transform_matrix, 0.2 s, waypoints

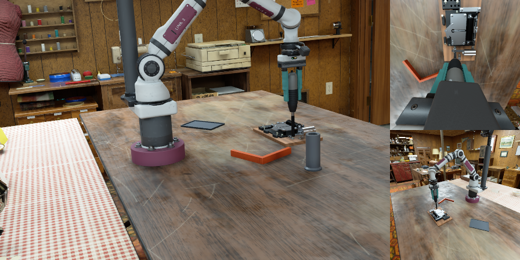R 446 -66 153, 0 -1 -100, 99 -10 0, 32. Camera -315 -1402 450, 29 92 -25, 95 -32 -7
matrix: 0.101 0.995 0.000 0.446 0.995 -0.101 -0.013 -0.066 -0.013 0.001 -1.000 0.153; gripper: 0.032

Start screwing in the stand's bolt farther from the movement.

matrix: 0.107 0.994 0.002 0.446 0.994 -0.107 -0.001 -0.066 -0.001 0.002 -1.000 0.153; gripper: 0.000
